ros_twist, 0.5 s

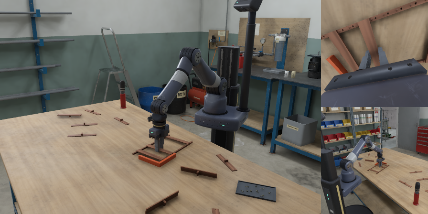R 603 -107 15, -1 0 -100, -99 15 1, 24. Base. Camera 1774 553 660, -83 -47 -30, -49 87 0

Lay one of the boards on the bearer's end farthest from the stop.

twist: {linear: {x: -0.001, y: 0.001, z: 0.002}, angular: {x: 0.02, y: 0.01, z: 0.00}}
gripper: {position: 0.039}
cmd_vel: {linear: {x: 0.000, y: 0.000}, angular: {z: 0.000}}
